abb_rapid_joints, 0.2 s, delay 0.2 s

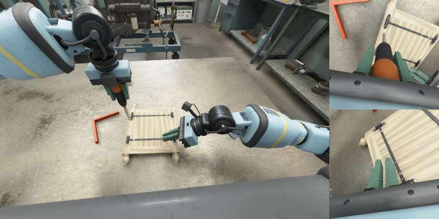R joints 84 49 -77 124 -98 38 -5, 399 -29 840, 5 82 -57, 94 -24 -26, 7. L joints 125 31 -85 98 -84 97 71, 510 125 969, -1 0 -100, 5 -100 0, 37. Torso joints 374. Base. Head -5 52. Camera 201 -6 1269, 61 -5 -79, -9 -100 0
T_ROB_R: MoveAbsJ [83.5,48.9,-76.8,124.1,-97.9,37.9,-5.2], vmax, fine, tool0;
T_ROB_R: g_MoveTo 7.2;
T_ROB_L: MoveAbsJ [124.6,30.6,-84.6,98.1,-84.1,97.3,71.0], vmax, fine, tool0;
T_ROB_L: g_MoveTo 37.5;
Set_torso [374.1];
Set_base [0.0,0.0,0.0];
Set_head [-5.0,51.9];

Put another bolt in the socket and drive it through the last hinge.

T_ROB_R: MoveAbsJ [87.3,55.2,-74.9,121.6,-87.1,50.3,12.5], vmax, fine, tool0;
T_ROB_R: g_MoveTo 8.6;
T_ROB_L: MoveAbsJ [124.3,30.3,-84.7,96.5,-84.8,97.0,69.6], vmax, fine, tool0;
T_ROB_L: g_MoveTo 0.0;
Set_base [0.0,0.2,0.0];
